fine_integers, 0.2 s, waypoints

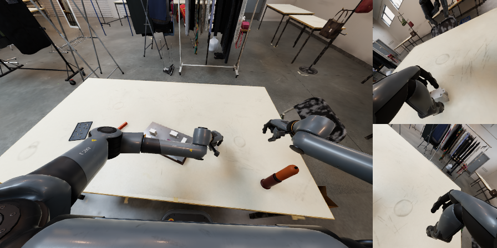R 500 -401 143, -1 0 -100, 100 0 -1, 18, tips 16 22 123, 26 71 125, 6 43 74, -13 40 67. L 490 -144 36, 2 -3 -100, -69 72 -3, 20, tips 17 -21 124, 26 -72 125, 6 -44 74, -13 -41 67. Base. Camera 127 3 667, 64 2 -77, 4 -100 0
49980,-40099,14348,-22148,-22218,75,1829,1633,2238,12327,2570,7093,12491,560,4341,7433,-1312,4045,6679,49002,-14431,3646,-11731,29098,-541,2042,1689,-2087,12387,2581,-7207,12480,560,-4351,7438,-1313,-4053,6669,0,0,0

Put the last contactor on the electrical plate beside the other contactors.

49988,-40075,14369,-22144,-22271,-160,1952,1640,2308,12329,2528,7157,12472,560,4377,7406,-1314,4044,6688,49028,-14430,3708,-11857,29023,-500,1695,1689,-2487,12387,2581,-7007,12480,560,-4353,7449,-1321,-4054,6614,-4,-4,3
